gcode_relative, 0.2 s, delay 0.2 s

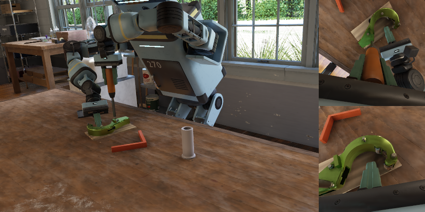R 537 13 781, 36 68 -64, 89 -46 1, 0. L 456 25 964, 1 1 -100, 49 -87 -1, 32. Base. Camera 1262 1144 1264, -67 -68 -30, -70 71 -7

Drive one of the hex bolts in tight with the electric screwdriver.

T2 G91 G1 X0.6 Y0.1 Z-2.1 A0.0 B0.0 C0.0 S0.0
